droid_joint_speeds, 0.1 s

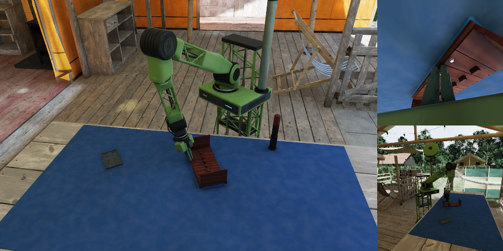R joints -12 56 141 -54 -25 -43, 537 182 14, -9 33 -94, -96 -28 0, 6. Torso joints 727. Base. Camera 1362 1135 1097, -54 -63 -56, -75 67 -3

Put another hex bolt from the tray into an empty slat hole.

[0.00, -0.01, 0.00, -0.01, 0.01, 0.02, 0.81, -0.001, 0.000, 0.000, 0.00]
